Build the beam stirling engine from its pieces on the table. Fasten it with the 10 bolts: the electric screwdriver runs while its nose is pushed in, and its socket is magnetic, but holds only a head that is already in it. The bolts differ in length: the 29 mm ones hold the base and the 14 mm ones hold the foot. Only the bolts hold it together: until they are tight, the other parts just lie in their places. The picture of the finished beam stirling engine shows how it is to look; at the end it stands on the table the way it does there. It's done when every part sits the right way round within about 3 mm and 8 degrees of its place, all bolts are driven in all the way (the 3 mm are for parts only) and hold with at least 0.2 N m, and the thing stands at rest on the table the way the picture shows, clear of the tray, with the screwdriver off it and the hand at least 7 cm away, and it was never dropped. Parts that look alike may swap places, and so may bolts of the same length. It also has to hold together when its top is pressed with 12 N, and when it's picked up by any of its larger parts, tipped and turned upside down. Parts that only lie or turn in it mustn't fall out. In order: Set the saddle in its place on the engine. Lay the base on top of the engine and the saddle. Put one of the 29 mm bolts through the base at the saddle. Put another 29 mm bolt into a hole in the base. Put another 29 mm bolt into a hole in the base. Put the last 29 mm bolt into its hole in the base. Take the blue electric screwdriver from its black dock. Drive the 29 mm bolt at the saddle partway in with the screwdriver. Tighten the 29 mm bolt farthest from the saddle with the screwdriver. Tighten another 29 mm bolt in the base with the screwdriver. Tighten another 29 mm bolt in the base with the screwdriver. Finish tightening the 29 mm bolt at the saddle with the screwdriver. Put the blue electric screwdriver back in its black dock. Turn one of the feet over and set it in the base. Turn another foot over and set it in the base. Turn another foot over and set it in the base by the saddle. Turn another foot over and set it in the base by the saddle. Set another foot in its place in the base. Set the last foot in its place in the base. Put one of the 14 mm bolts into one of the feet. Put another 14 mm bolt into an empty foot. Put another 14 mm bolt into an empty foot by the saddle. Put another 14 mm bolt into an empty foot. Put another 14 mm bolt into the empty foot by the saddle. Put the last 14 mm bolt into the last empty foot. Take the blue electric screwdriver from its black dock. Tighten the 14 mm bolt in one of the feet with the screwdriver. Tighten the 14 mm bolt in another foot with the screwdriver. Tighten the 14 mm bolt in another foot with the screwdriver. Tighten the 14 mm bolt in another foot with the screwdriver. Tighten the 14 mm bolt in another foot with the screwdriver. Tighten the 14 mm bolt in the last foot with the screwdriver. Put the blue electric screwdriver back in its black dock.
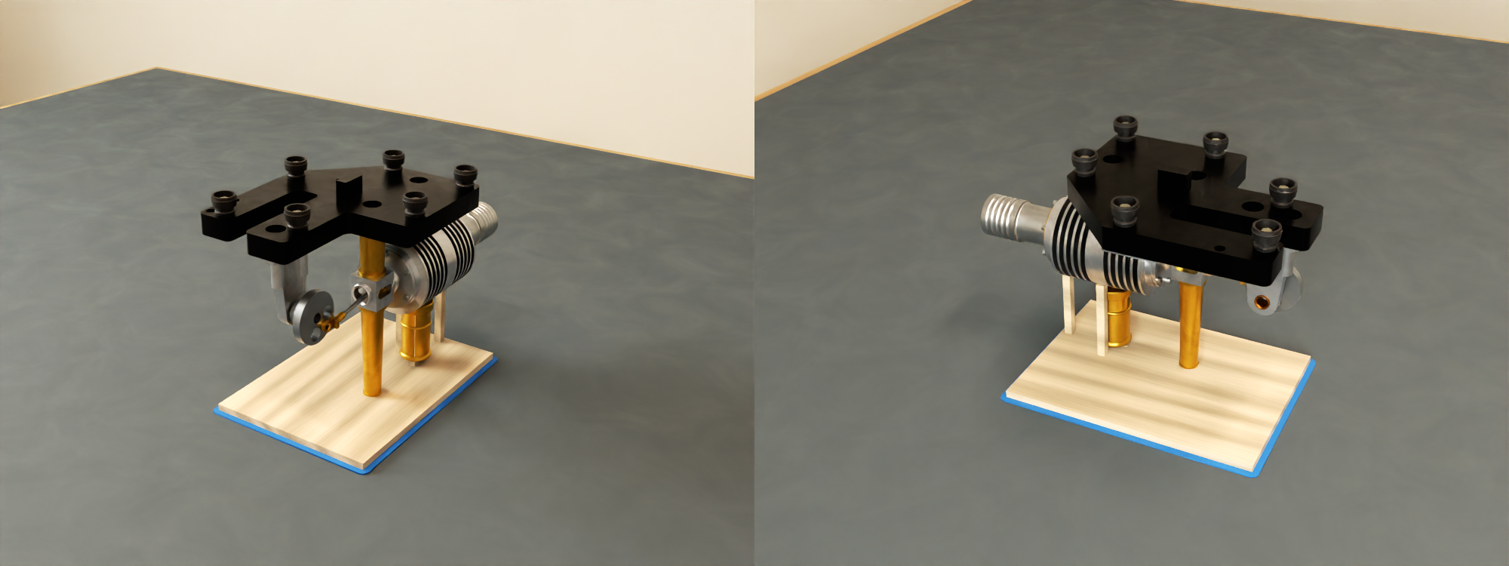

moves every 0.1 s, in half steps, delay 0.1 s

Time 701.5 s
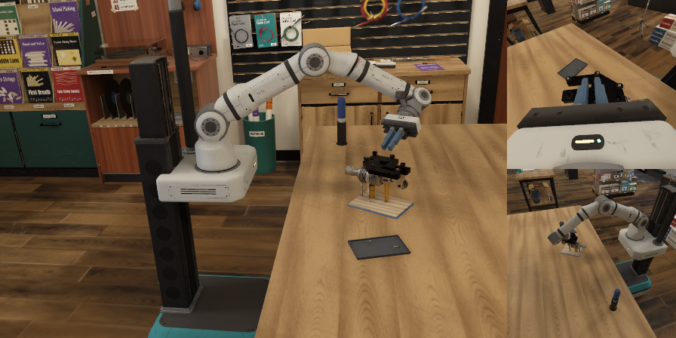C522 R592643617438546436429503571011e543578663

R478506471521556471500
R482506471515556469500
R484506470511558469500
R484508470508560468500
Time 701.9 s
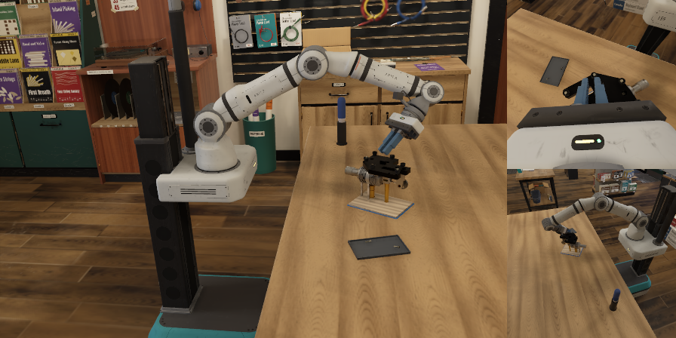C522 R587644612432567470463504593011e542578650

R485506467505560468500
R486506465501560468500
R486508465496562471500
R487510464494562472500
